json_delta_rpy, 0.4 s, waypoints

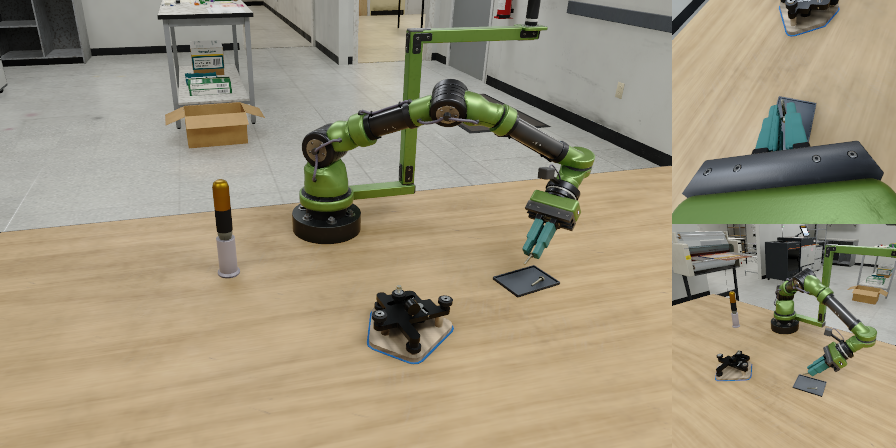R 343 355 838, 42 -62 -66, -83 -56 0, 11. Camera 1237 -277 1404, -87 21 -45, 24 97 0

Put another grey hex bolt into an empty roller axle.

{"arm": {"position": {"x": 64.1, "y": -92.9, "z": 75.3}, "rotation": {"roll": 17.9, "pitch": 11.8, "yaw": -16.0}, "grip": 0.00}}
